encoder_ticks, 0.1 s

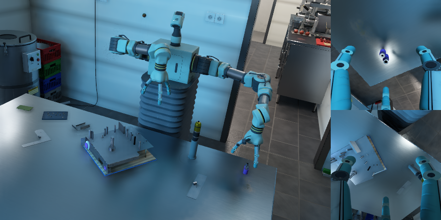R joints 109 3 -87 86 147 -116 33, 448 69 315, 0 0 -100, 0 100 0, 142, tips 0 -82 147, 71 41 147, -71 41 147. L joints 105 75 -121 75 -106 88 -117, 435 601 106, 2 -2 -100, 3 -100 3, 142, tips 0 82 147, 71 -41 147, -71 -41 147. Torso joints 336. Base. Camera 1908 573 1025, -85 -26 -46, -35 93 11
3287,2083,1053,3026,3723,727,2421,142,0,-82,147,71,41,147,-71,41,147,3237,2903,672,2900,841,3046,721,142,0,82,147,71,-41,147,-71,-41,147,336,0,0,2048

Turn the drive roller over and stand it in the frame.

3282,2084,1052,3030,3716,730,2422,142,0,-82,147,71,41,147,-71,41,147,3237,2899,655,2891,839,3040,701,142,0,82,147,71,-41,147,-71,-41,147,340,0,0,2048
